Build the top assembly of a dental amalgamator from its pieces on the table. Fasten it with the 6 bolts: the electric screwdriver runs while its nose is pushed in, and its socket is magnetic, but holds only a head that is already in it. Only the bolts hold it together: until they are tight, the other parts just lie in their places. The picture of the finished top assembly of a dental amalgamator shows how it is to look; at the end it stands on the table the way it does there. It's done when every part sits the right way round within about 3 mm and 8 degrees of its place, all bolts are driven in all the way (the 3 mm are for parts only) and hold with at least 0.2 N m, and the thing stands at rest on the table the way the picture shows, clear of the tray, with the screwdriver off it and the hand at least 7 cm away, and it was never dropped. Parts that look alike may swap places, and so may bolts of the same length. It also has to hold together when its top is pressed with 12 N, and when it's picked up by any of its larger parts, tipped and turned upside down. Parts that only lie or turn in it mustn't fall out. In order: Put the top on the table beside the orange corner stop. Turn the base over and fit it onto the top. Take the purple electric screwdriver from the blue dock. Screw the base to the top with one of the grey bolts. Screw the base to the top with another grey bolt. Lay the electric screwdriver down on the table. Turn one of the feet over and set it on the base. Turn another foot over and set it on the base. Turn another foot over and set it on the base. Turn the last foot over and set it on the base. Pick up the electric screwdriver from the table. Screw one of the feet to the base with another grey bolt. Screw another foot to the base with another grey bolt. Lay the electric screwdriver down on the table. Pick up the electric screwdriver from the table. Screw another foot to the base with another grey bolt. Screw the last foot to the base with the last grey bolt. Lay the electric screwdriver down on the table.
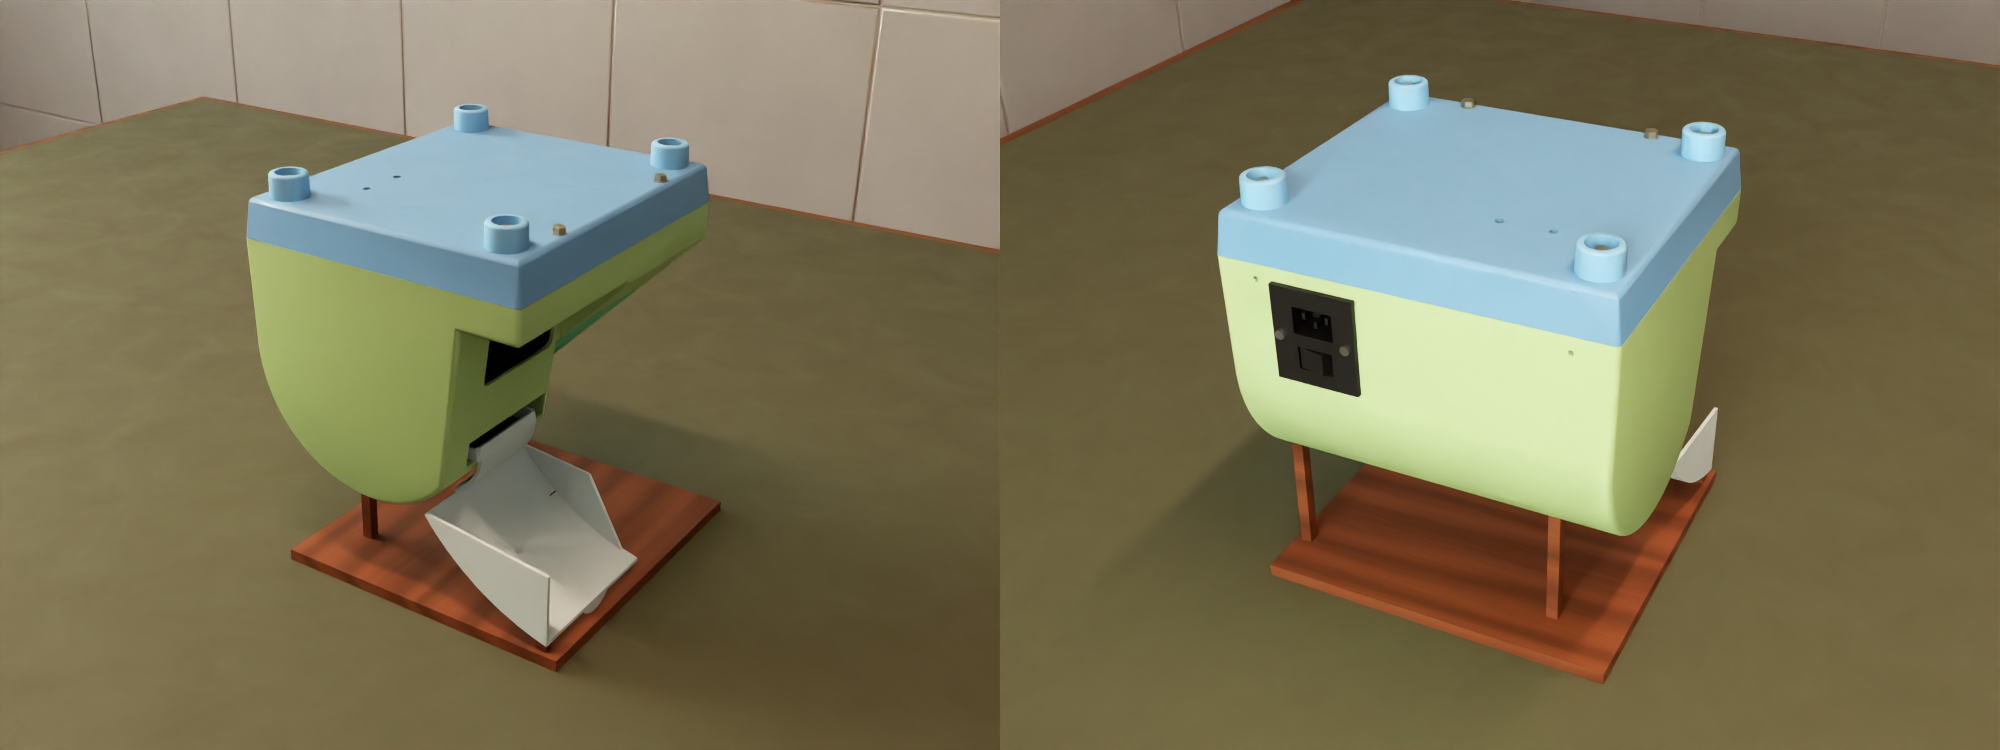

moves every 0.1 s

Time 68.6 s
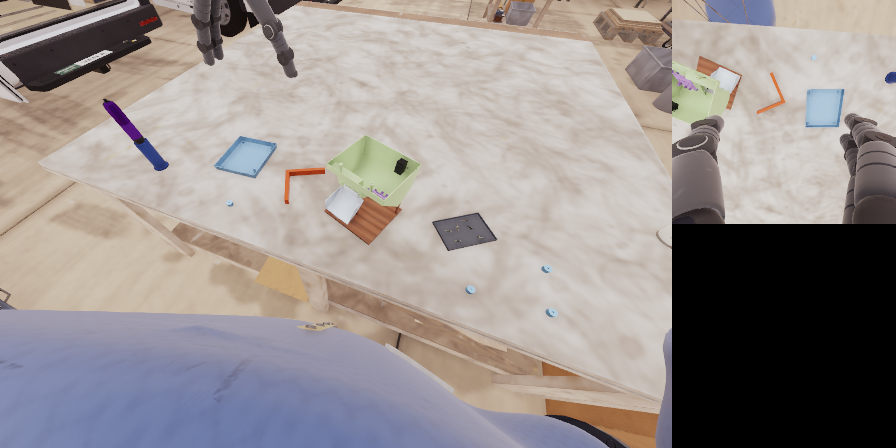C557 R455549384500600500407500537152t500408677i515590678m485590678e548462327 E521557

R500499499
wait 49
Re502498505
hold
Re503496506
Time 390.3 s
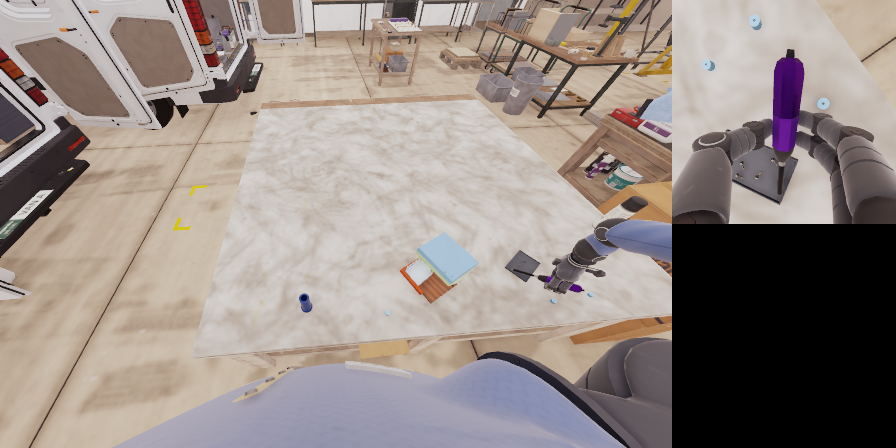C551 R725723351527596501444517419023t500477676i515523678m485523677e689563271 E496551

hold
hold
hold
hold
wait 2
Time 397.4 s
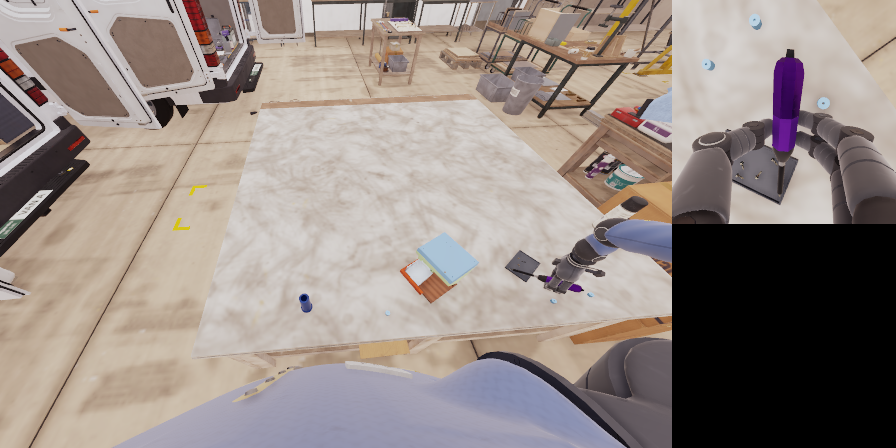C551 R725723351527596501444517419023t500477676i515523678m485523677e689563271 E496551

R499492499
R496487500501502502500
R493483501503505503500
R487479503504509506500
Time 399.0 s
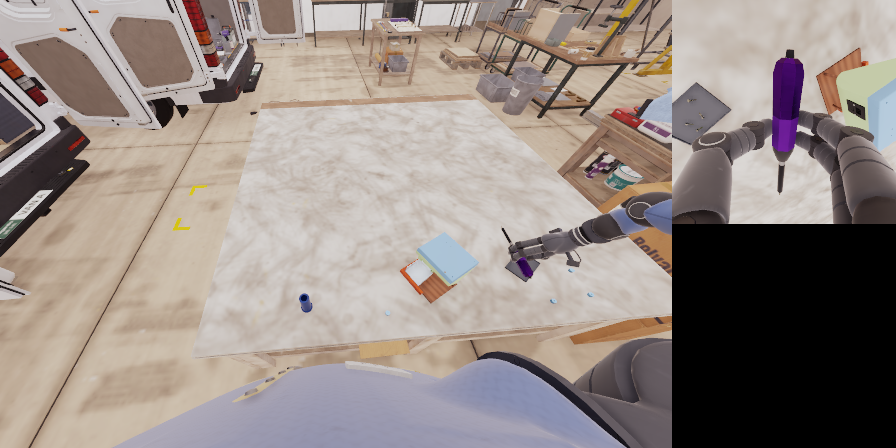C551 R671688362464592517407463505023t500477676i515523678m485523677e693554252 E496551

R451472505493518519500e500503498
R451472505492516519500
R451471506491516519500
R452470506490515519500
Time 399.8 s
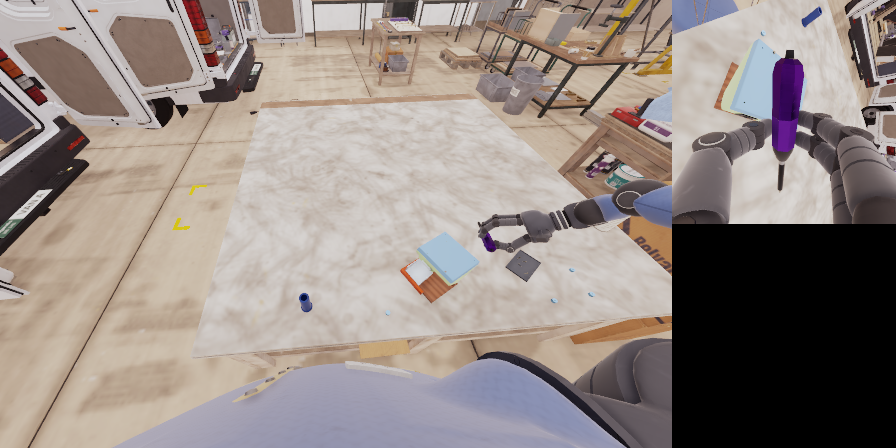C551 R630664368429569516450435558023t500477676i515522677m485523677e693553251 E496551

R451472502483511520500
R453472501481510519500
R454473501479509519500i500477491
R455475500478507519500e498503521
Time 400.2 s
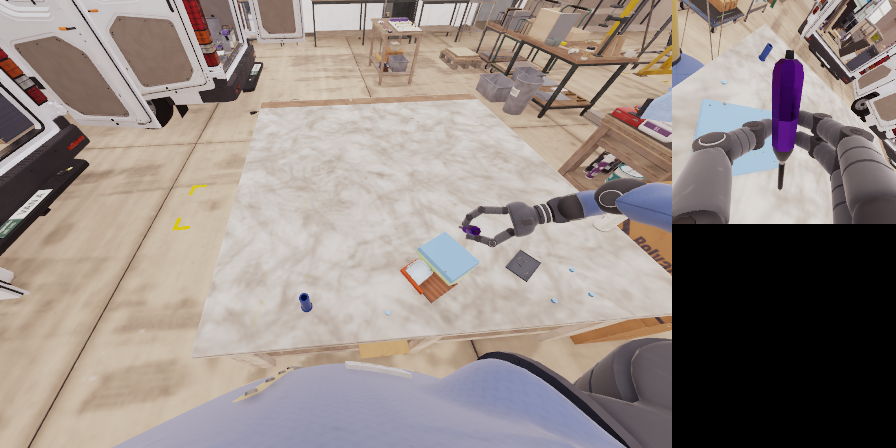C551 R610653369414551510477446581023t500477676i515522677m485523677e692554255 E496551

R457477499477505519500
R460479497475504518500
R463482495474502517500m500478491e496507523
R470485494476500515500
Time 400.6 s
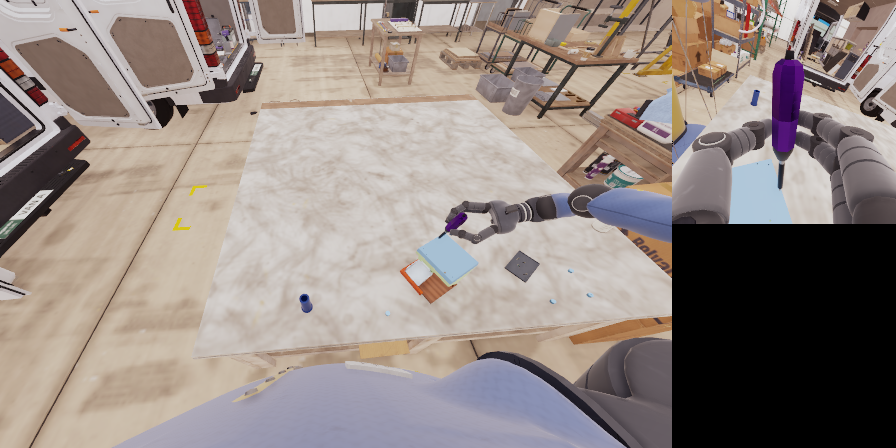C551 R594647367405530499491475596023t500477676i515522677m485523677e691559264 E496551

R475491494478499513500
R482499495482499510500e496508520
R487504496487499507500
R491508497491499505500
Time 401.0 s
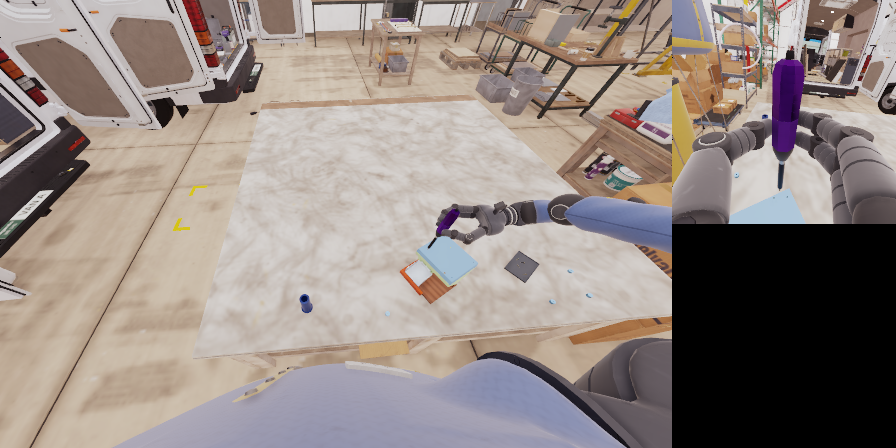C551 R587647366402516492491497600023t500477676i515522677m485523677e690561271 E496551

R495512496495499503500
R499510497
R499506498
R499502499
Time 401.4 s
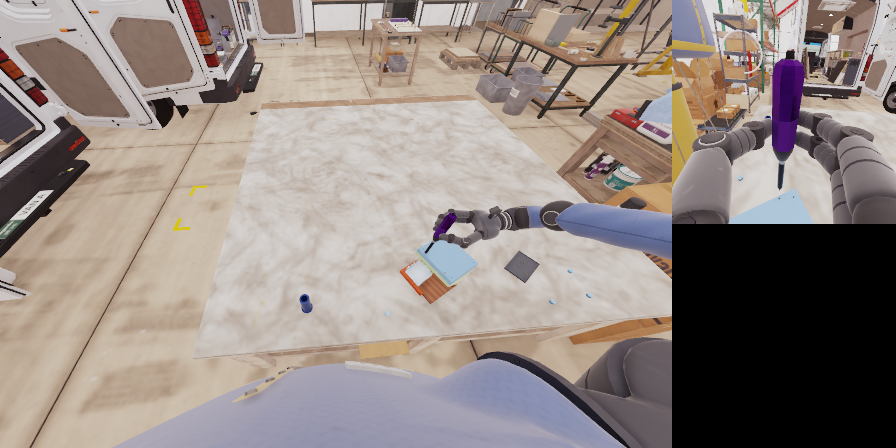C551 R586652365401514491490500600023t500477676i515522677m485523677e689564275 E496551

hold
hold
hold
hold
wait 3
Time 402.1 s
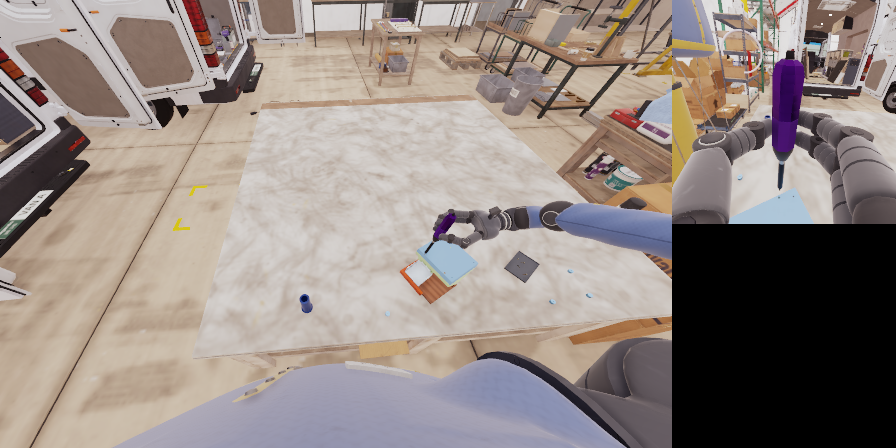C551 R587652365401514491491500600023t500477676i515522677m485523677e689564275 E496551

hold
hold
hold
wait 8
Ri500478491
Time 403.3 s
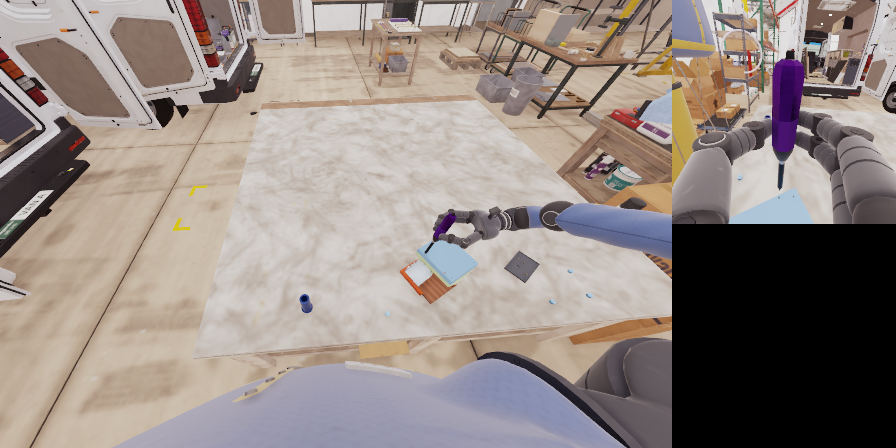C551 R587652365401514491491500600023t500477676i515522677m485523677e689564275 E496551

hold
hold
hold
hold
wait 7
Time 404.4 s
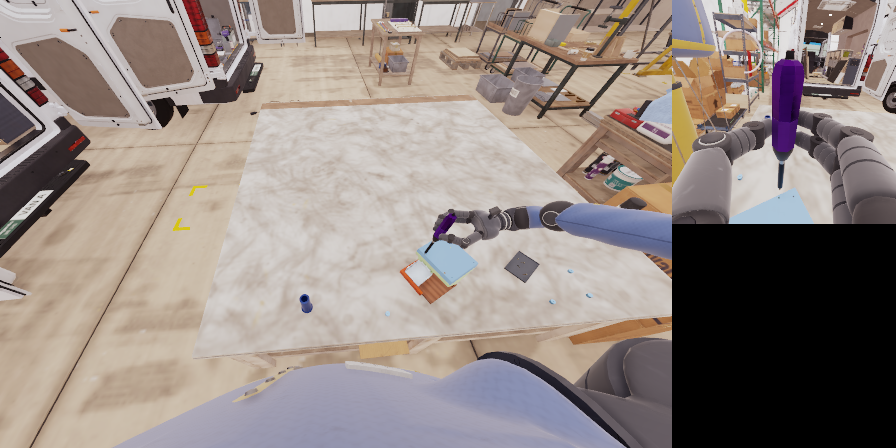C551 R587652365401514491491500600023t500477676i515522677m485523677e689564275 E496551

Ri500478492
hold
hold
hold
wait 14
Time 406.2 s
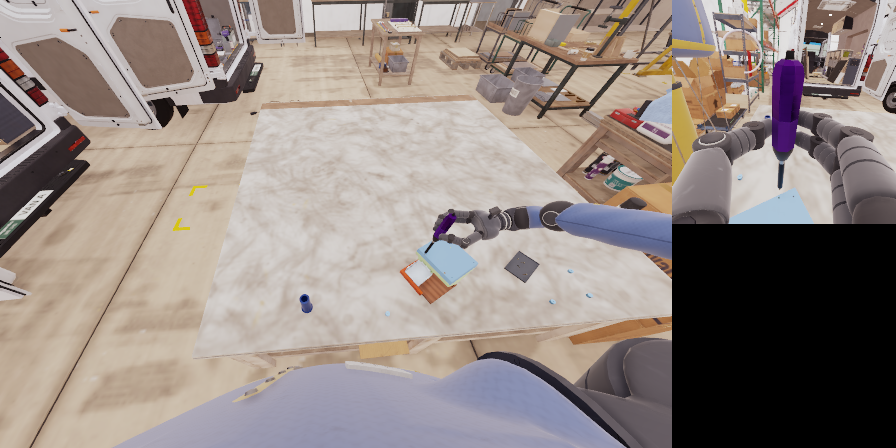C551 R587652365401514491491500600023t500477676i515522677m485523677e689564275 E496551

hold
hold
hold
hold
hold
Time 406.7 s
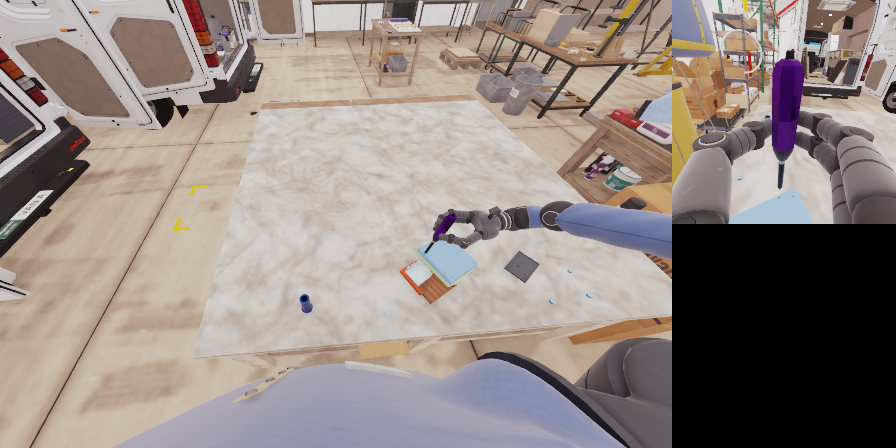C551 R587652365401514491491500600023t500477676i515522677m485523677e689564275 E496551

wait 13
Ri500479492
hold
hold
hold
hold
hold
hold
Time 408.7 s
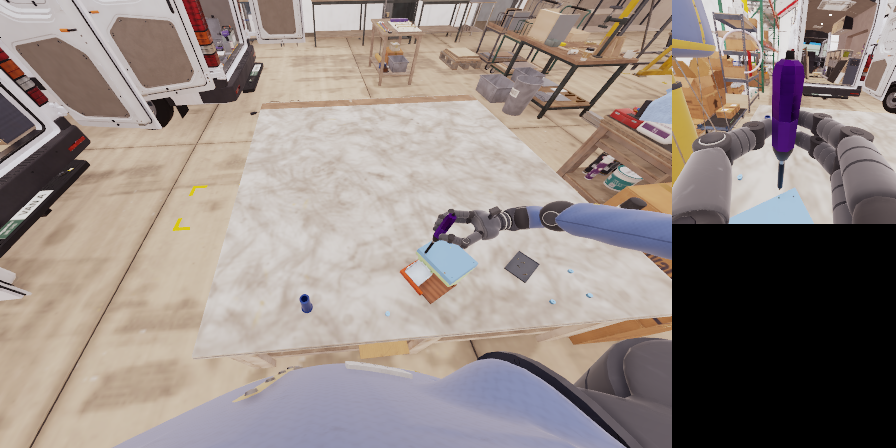C551 R587652365401514491491500600023t500477676i515522677m485523677e689564275 E496551

hold
hold
hold
hold
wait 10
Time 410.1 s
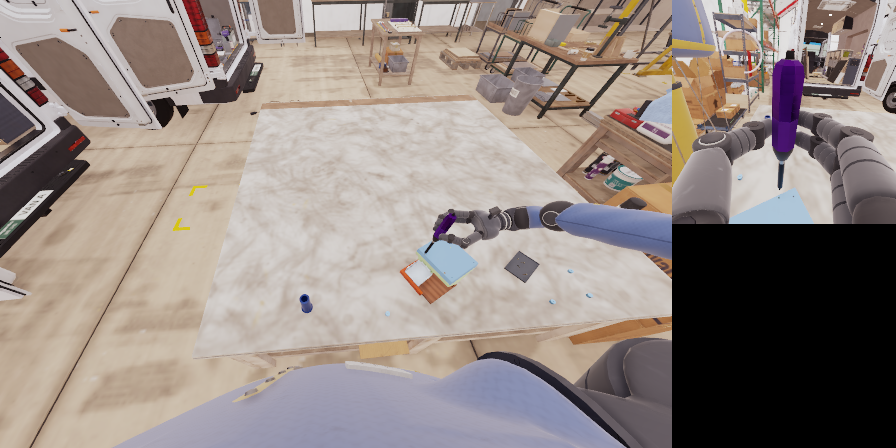C551 R587652365401514491491500600023t500477676i515522677m485523677e689564275 E496551

hold
hold
hold
hold
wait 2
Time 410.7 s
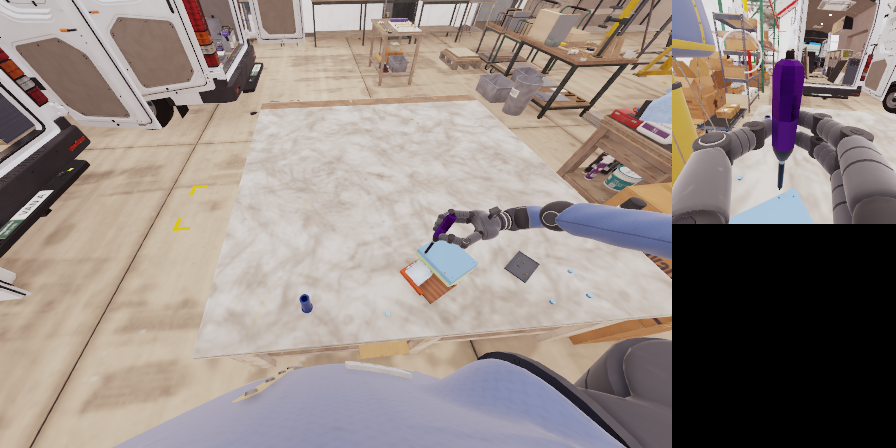C551 R587652365401514491491500600023t500477676i515522677m485523677e689564275 E496551

hold
R499498498500500499500
R499498498500500498500
R498498499500500498500t500529486
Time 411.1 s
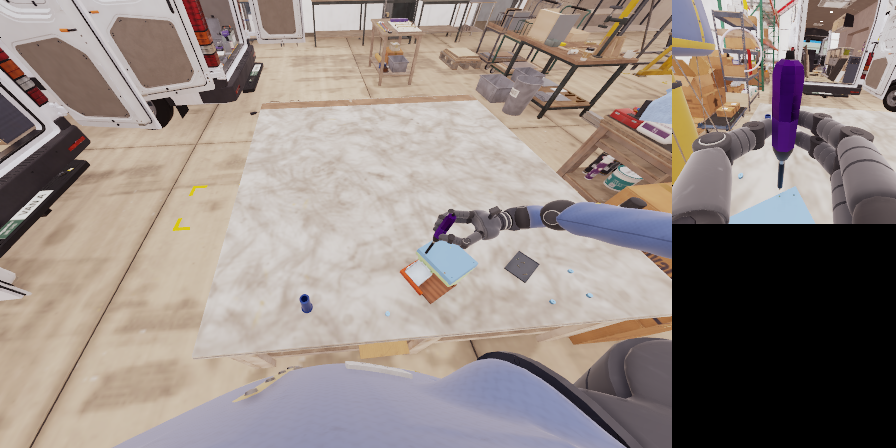C551 R587652365402515491491500600023t500477676i515522677m485523677e689563274 E496551

R498498499500500497500
R498498499501500496500
R497498499501500496500
R497498498500500497500
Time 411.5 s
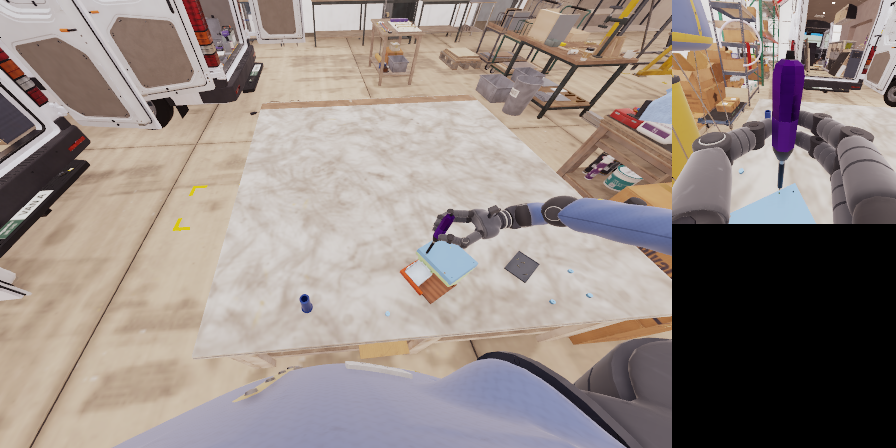C551 R586652365402520491491500600023t500477676i515522677m485523677e689562274 E496551

R498499498500500497500
R499499499
hold
R499499499500500499500
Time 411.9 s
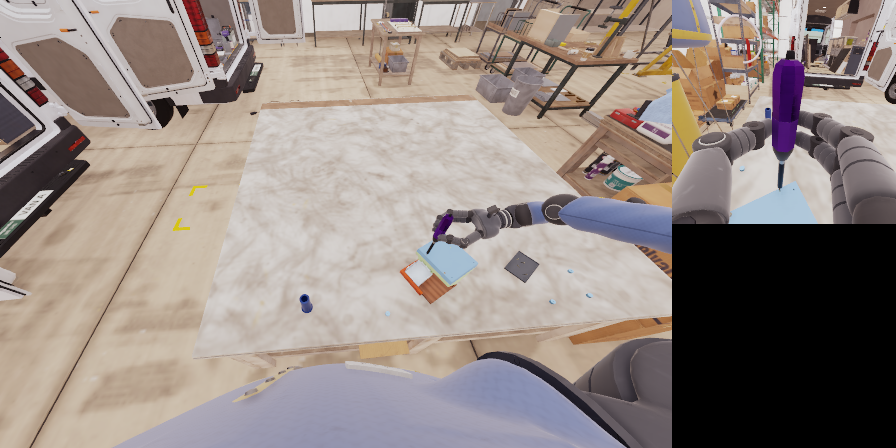C551 R586653365403522491491500600023t500477676i515522677m485523677e689562274 E496551

R499499499
R499499499
R499499499
R499499499
R499499499
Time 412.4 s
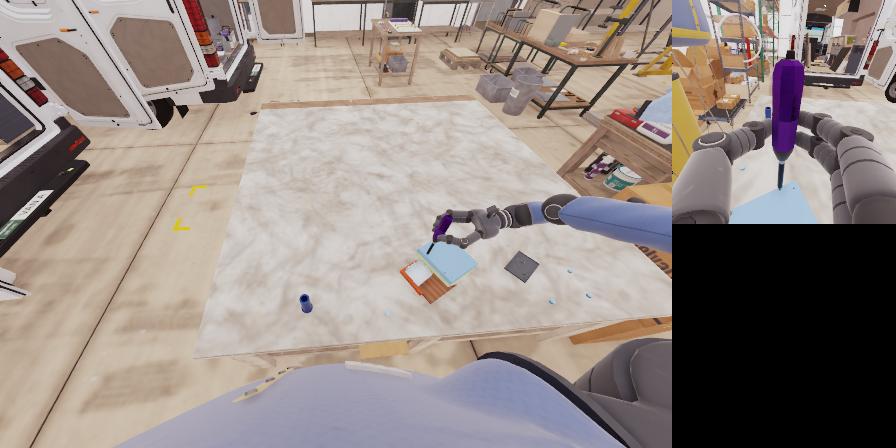C551 R586653365403523491491500600023t500477676i515522677m485523677e689562274 E496551

R499500498
R499501498
R499498499
hold
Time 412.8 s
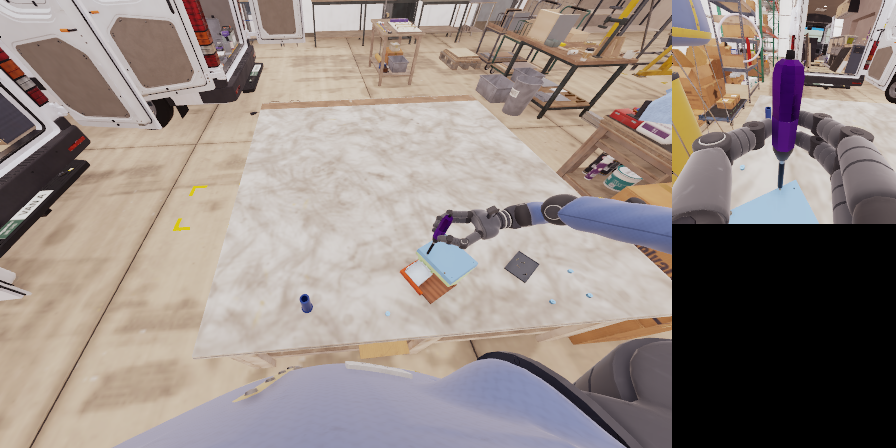C551 R586653365403523491491500600023t500477676i515522677m485523677e689562274 E496551

hold
hold
hold
hold
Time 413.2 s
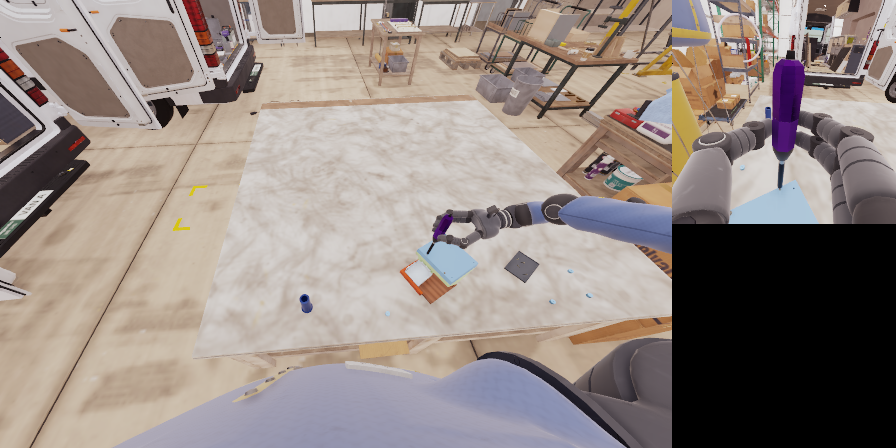C551 R586653365403523491491500600023t500477676i515522677m485523677e689562274 E496551

hold
R498499499m500477491
hold
R499499499
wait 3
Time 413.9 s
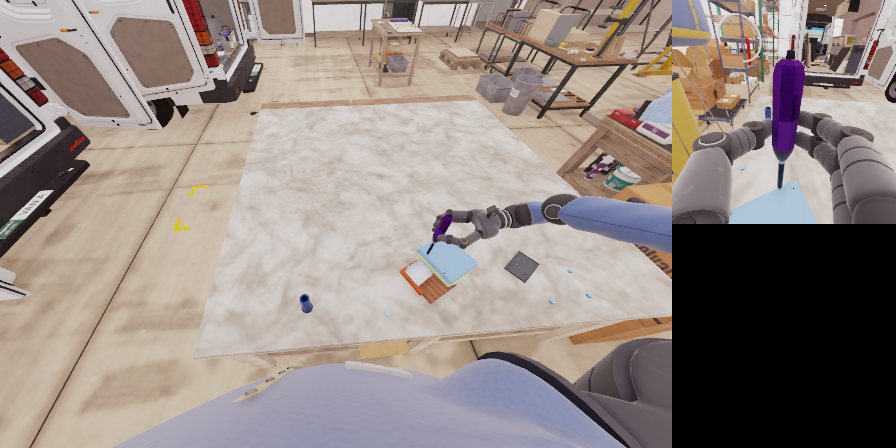C551 R586653365403523491491500600023t500477676i515522677m485523677e689562274 E496551

hold
hold
hold
Ri500479493
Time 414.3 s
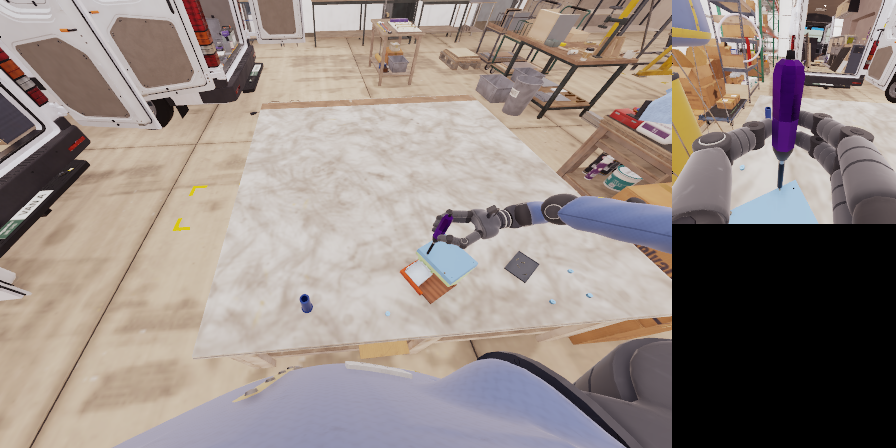C551 R586653365403523491491500600023t500477676i515522677m485523677e689562274 E496551

hold
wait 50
Rt500528487
R499499500
R499498501
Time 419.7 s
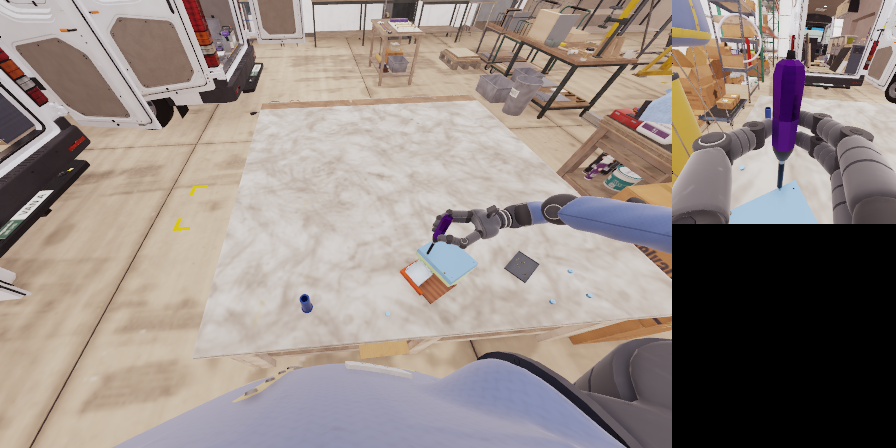C551 R586653365403523491491500600023t500477676i515522678m485523677e689562274 E496551

R498498501
R498498501
hold
R499498499i500478492
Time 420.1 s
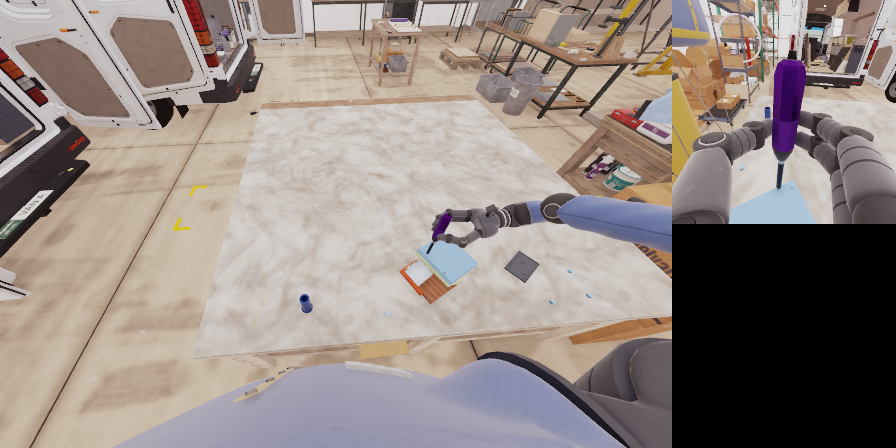C551 R586653366403523491491501600023t500478676i515522678m485523677e689562275 E496551

R499499499
hold
hold
hold
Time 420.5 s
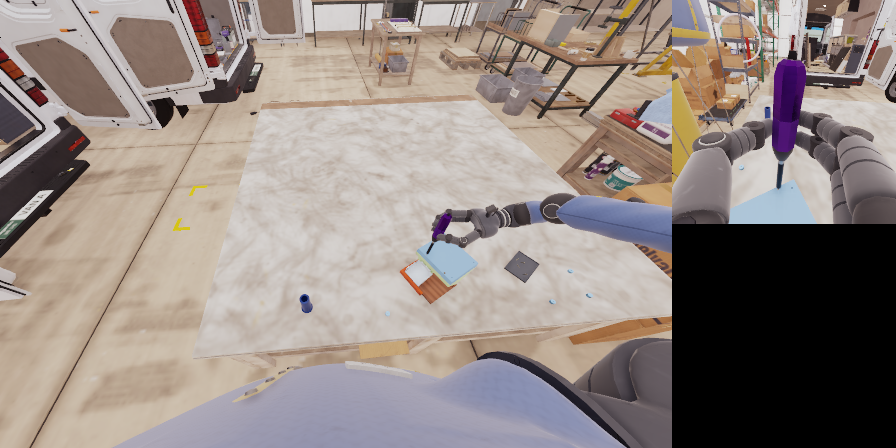C551 R586654366403523491491501600023t500477676i515522678m485523677e689563275 E496551

R499499497
R499499496
R499499496
hold
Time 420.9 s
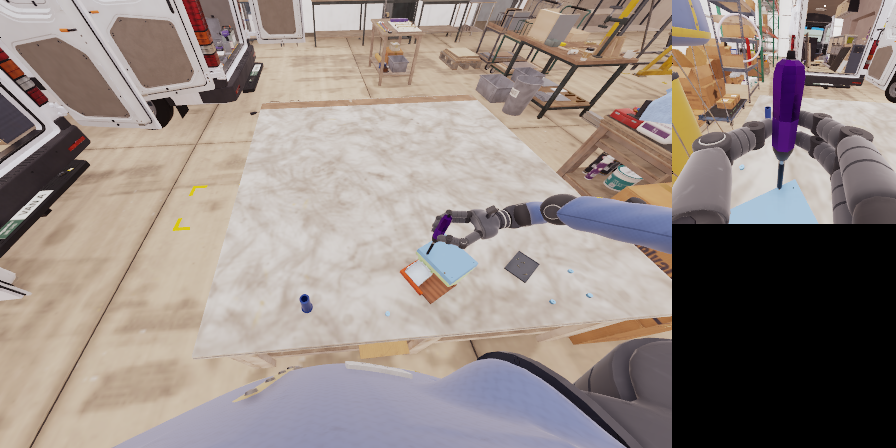C551 R586654365403523491491500600023t500477676i515522678m485523677e689562275 E496551

hold
Ri500479492
hold
R499498498e500518493
hold
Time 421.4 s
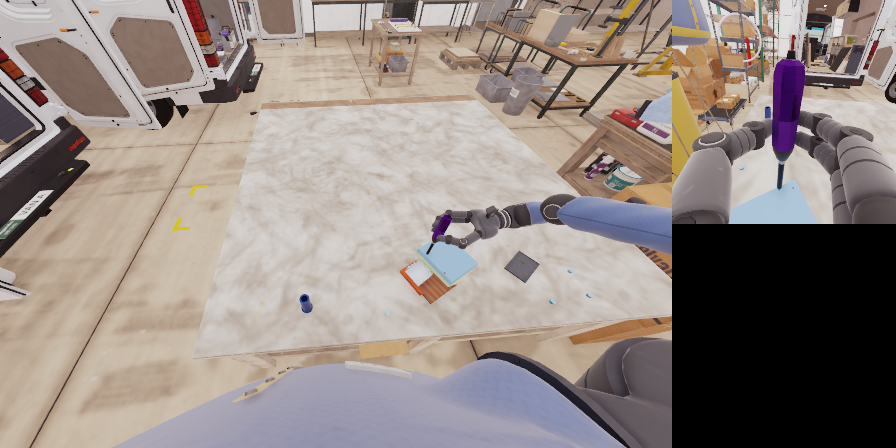C551 R586654365403523491491500600023t500477676i515522678m485523677e689563274 E496551

hold
hold
hold
hold
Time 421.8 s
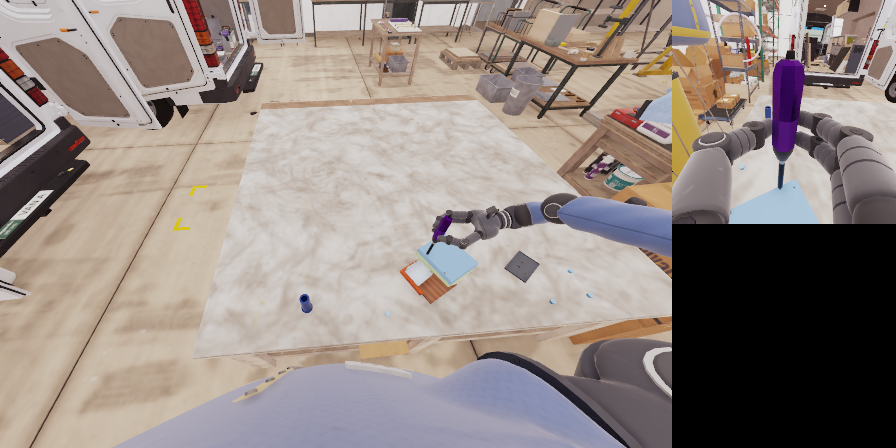C551 R586654365403523491491500600023t500477676i515522678m485523677e689566272 E496551

hold
hold
hold
hold
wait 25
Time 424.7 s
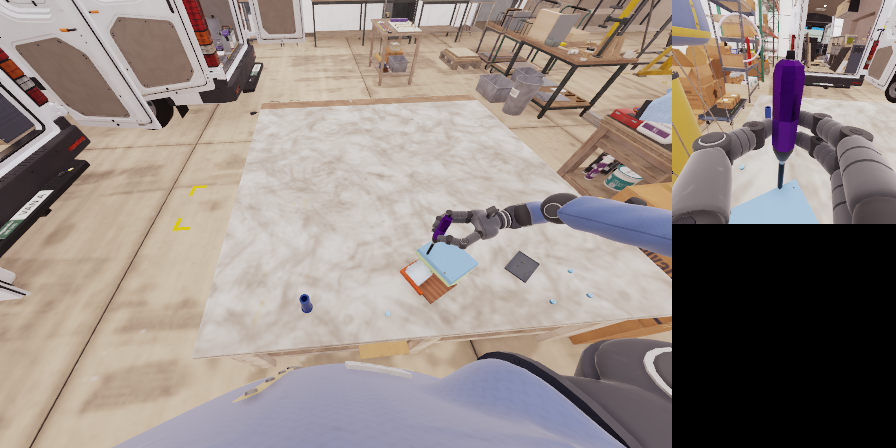C551 R586654365403523491491500600023t500477676i515522678m485523677e689566272 E496551

hold
hold
hold
hold
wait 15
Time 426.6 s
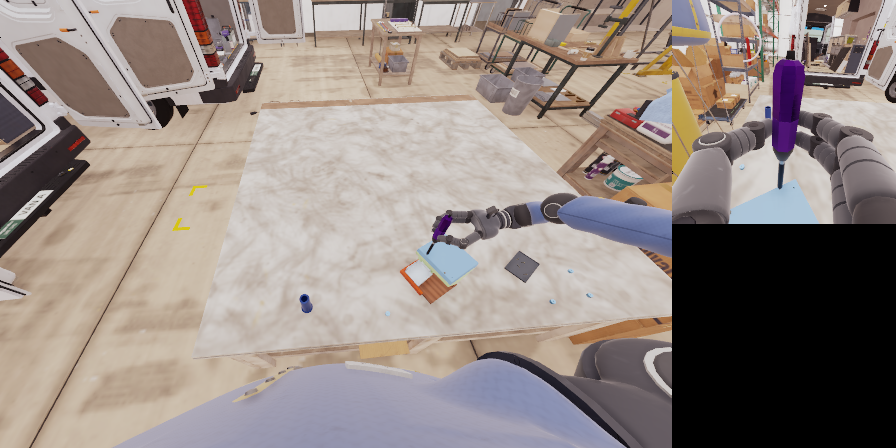C551 R586654365403523491491500600023t500477676i515522678m485523677e689566272 E496551

hold
hold
R499498499
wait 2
R499499499
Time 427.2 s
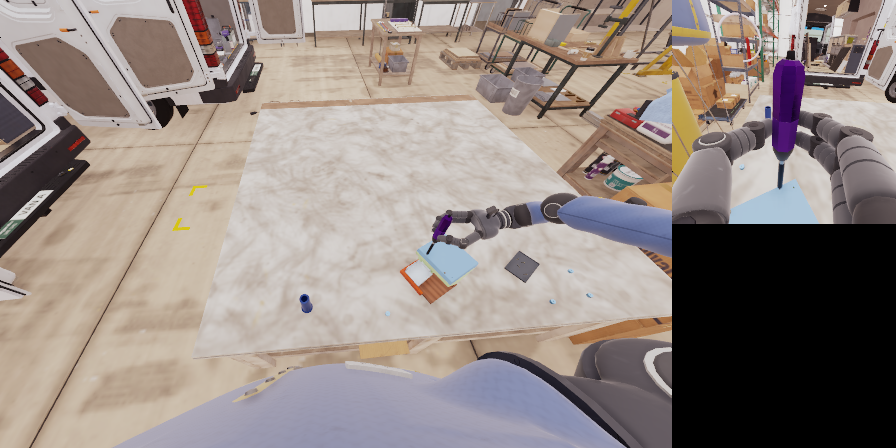C551 R586654365403523491491500600023t500477676i515522678m485523677e689566272 E496551

R499500499
R499500499
R499500499
R499501498
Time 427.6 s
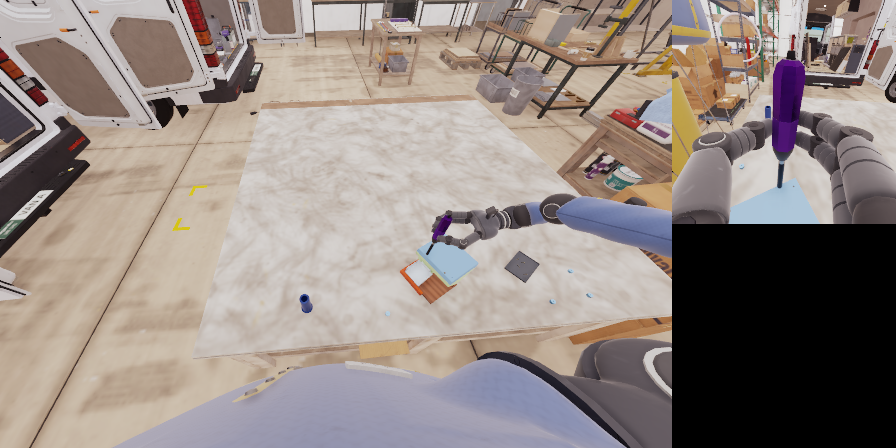C551 R586655365403523491491500600023t500477676i515522678m485523677e689567273 E496551

R499501498
R499498499
hold
hold
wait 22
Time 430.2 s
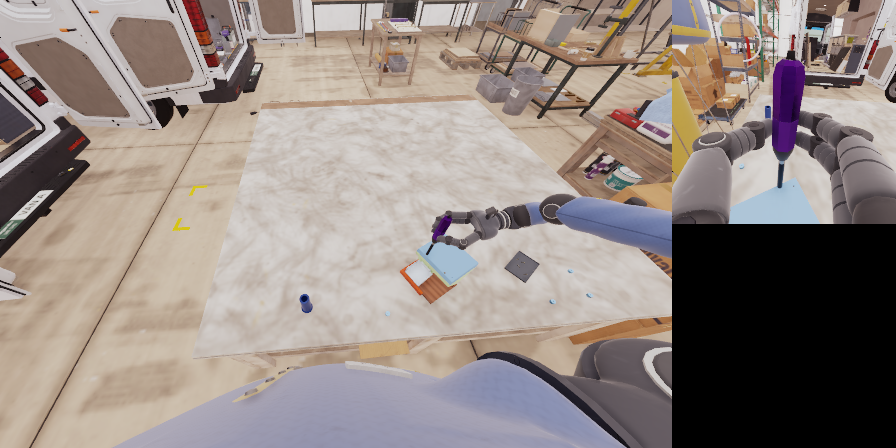C551 R586655365403523491491500600023t500477676i515522678m485523677e689567273 E496551

hold
hold
hold
hold
hold
hold
hold
hold
hold
hold
hold
hold
hold
hold
hold
hold
hold
hold
hold
hold
hold
hold
Ri500478492
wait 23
R498499498
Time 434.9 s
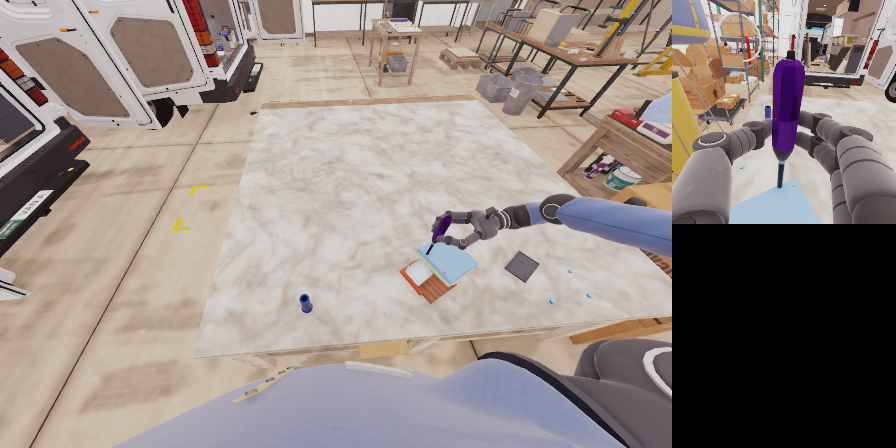C551 R586655365403523491491500600023t500477676i515522678m485523677e689567273 E496551

R498500498
R499501499
hold
R499501499
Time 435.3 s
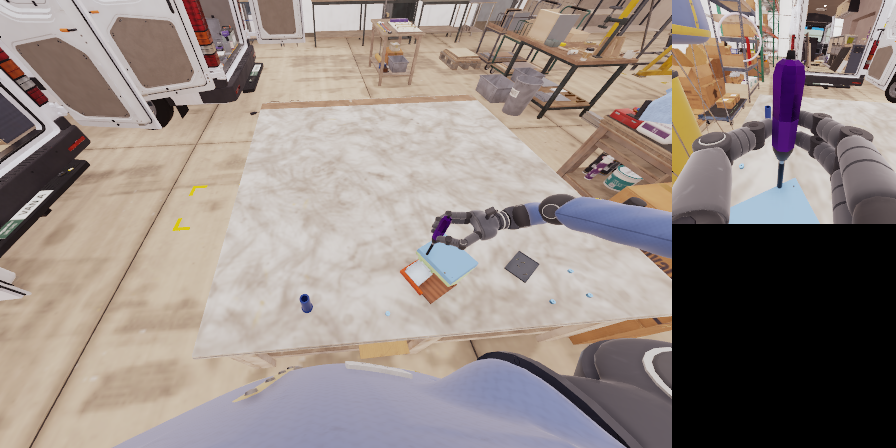C551 R586655366403523491491500600023t500477676i515522678m485523677e689567273 E496551

R499501498
R499501498
hold
R499501499
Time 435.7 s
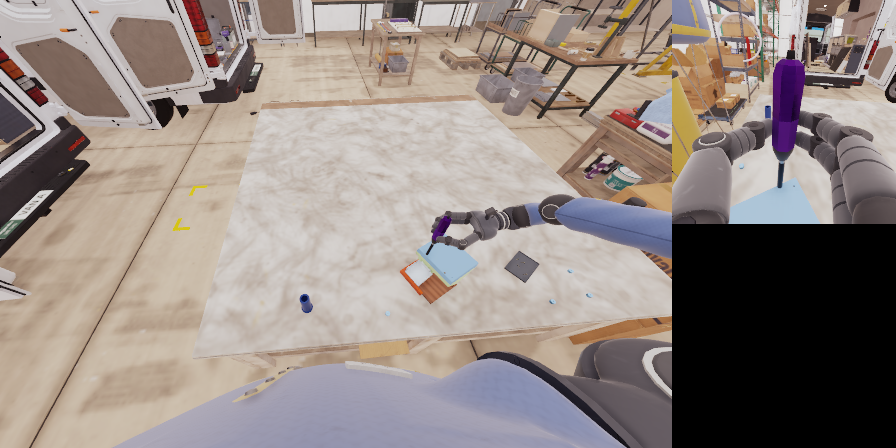C551 R586656365403523491491500600023t500477676i515522678m485523677e689567273 E496551

hold
hold
R499501498
hold
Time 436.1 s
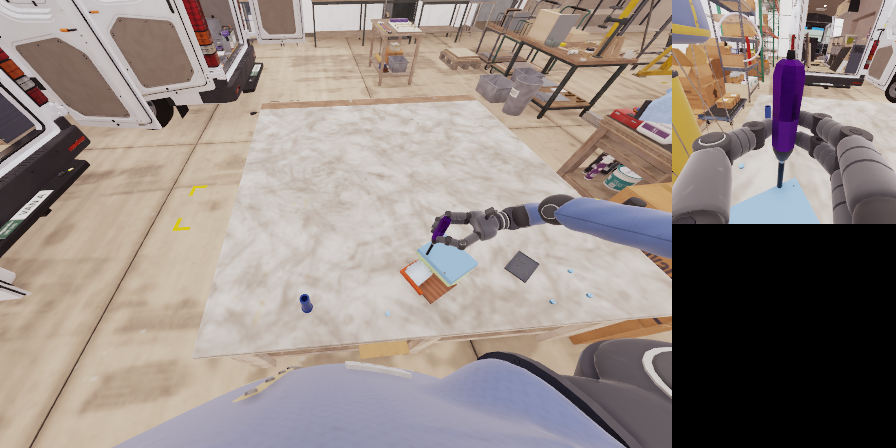C551 R586656365403523491491500600023t500477676i515522678m485523677e689567274 E496551

hold
hold
R500501499
hold
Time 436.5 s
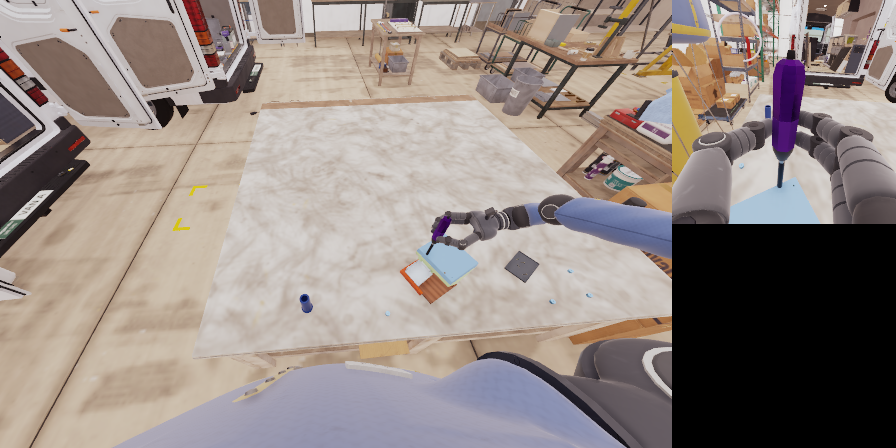C551 R586656366403523491491500600023t500477676i515522678m485523677e689567274 E496551

R499501498
hold
R499501498
hold
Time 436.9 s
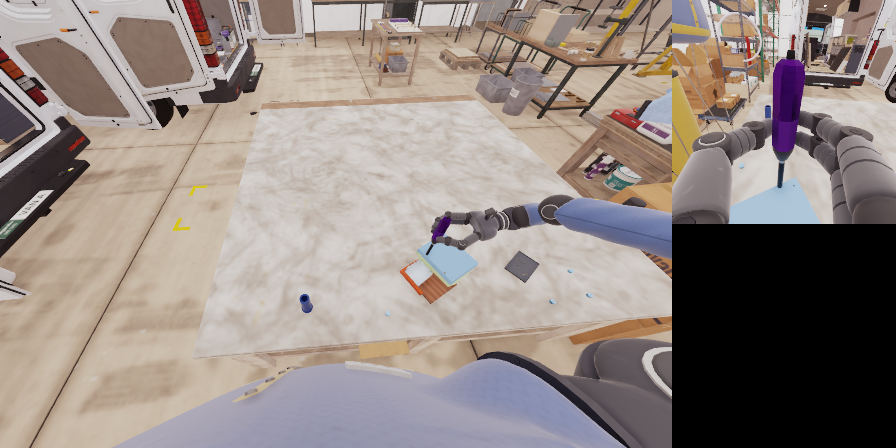C551 R586656365403523491491500600023t500477676i515522678m485523677e689568274 E496551

R499502499
hold
hold
hold
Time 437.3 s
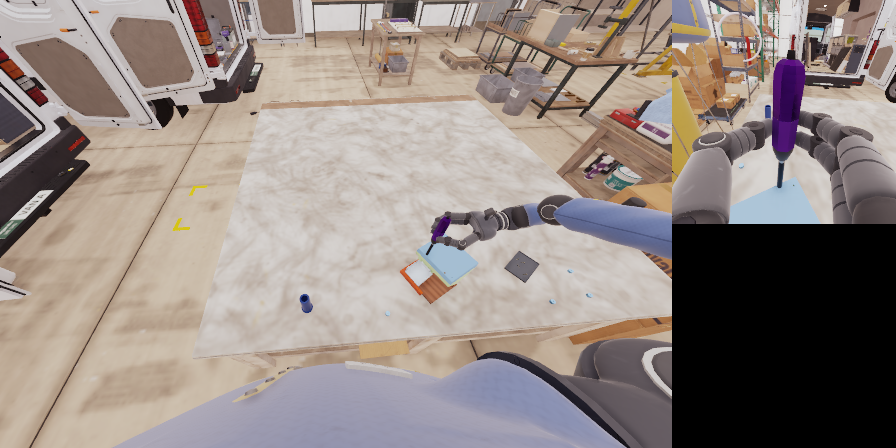C551 R586656366403523491491500600023t500477676i515522678m485523677e689568274 E496551

hold
hold
hold
hold
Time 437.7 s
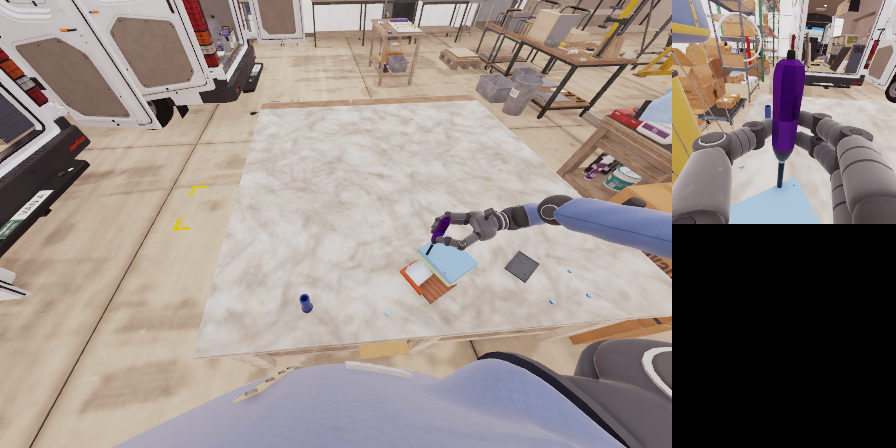C551 R586656366403523491491500600023t500477676i515522678m485523677e689568274 E496551

Re498529490
hold
hold
R501502497
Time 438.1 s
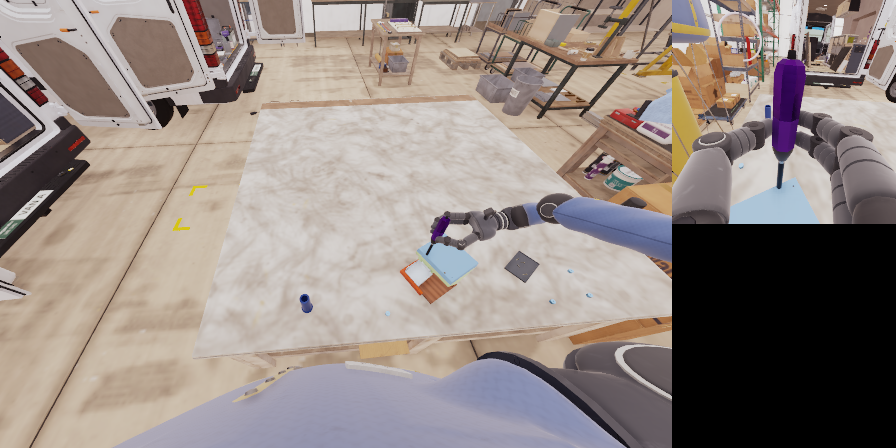C551 R586656366403523491491500600023t500478676i515522678m485523677e689572272 E496551

Ri500478491
R500503498
hold
hold
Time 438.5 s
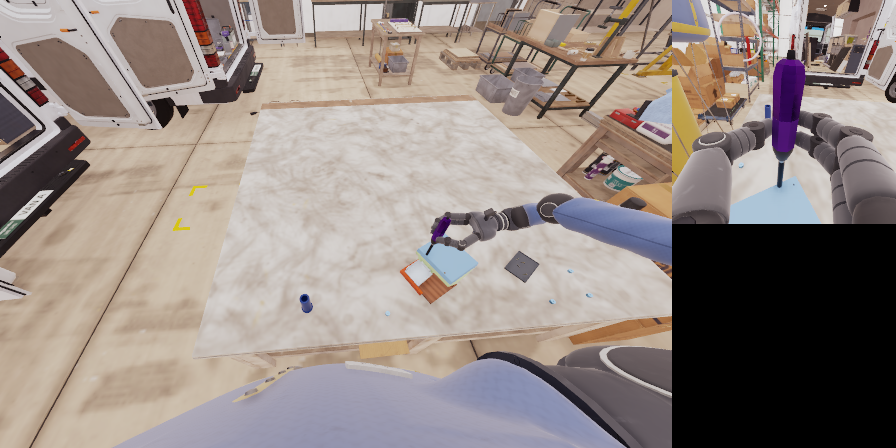C551 R586657366403523491491500600023t500477676i515522677m485523677e688575271 E496551

R499502498
R499503498
hold
hold
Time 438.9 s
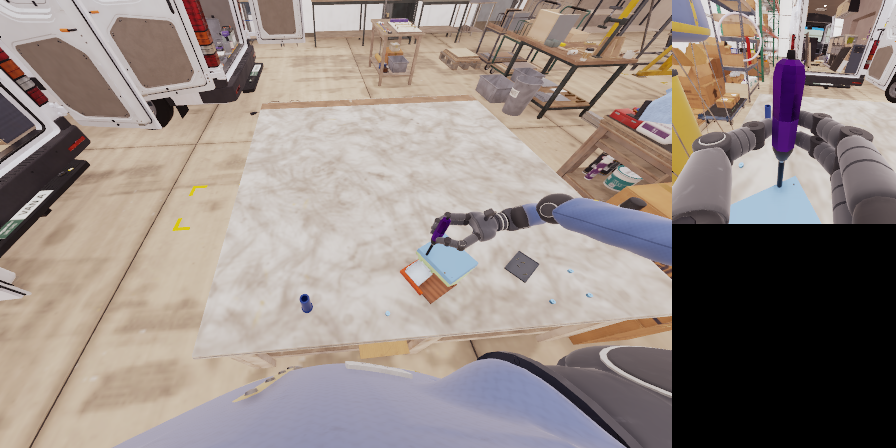C551 R586657366403523491491500600023t500477676i515522677m485523677e688575271 E496551

R499503498
hold
hold
R499503498
